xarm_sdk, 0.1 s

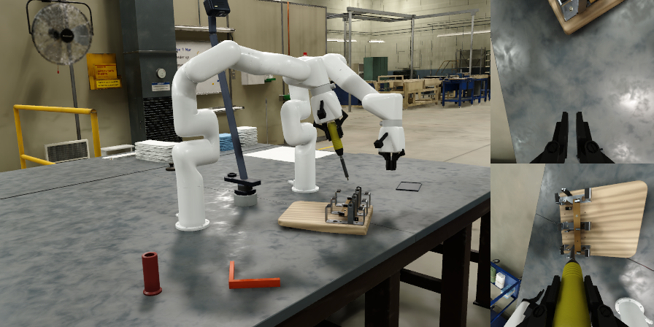R 388 95 317, 26 12 -96, -88 -38 -29, 33. L 466 376 162, 6 -12 -99, -100 6 -7, 11. Camera 1361 -1286 538, -71 68 -19, 69 72 -4
right.set_servo_cartesian([387.8, 94.6, 316.7, -163.3, 0.4, -66.8])
right.set_gripper_position(313)
left.set_servo_cartesian([465.9, 376.3, 162.3, -176.1, -6.6, -93.6])
left.set_gripper_position(105)

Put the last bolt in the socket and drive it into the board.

right.set_servo_cartesian([389.4, 91.1, 278.7, -163.0, -0.9, -64.7])
right.set_gripper_position(0)
left.set_servo_cartesian([469.2, 391.1, 168.4, -178.6, -2.9, -93.9])
left.set_gripper_position(100)
